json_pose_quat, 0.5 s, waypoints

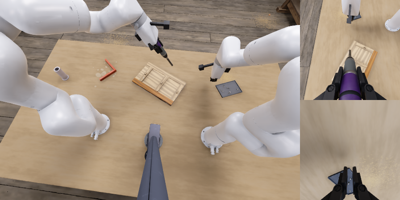R 422 -337 77, -2 -13 -99, 99 -13 0, 11. L 430 29 281, 0 -57 -82, -100 0 0, 29. Camera -100 7 785, 41 5 -91, 12 -99 0
{"right": {"position": [0.422, -0.337, 0.077], "rotation": [0.043, 0.750, 0.658, -0.051], "gripper": 0.011}, "left": {"position": [0.430, 0.029, 0.281], "rotation": [0.211, 0.676, -0.675, 0.208], "gripper": 0.029}}

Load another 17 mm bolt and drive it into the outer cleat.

{"right": {"position": [0.396, -0.465, 0.060], "rotation": [0.039, 0.811, 0.582, -0.055]}, "left": {"position": [0.455, -0.094, 0.321], "rotation": [0.262, 0.655, -0.657, 0.265], "gripper": 0.000}}
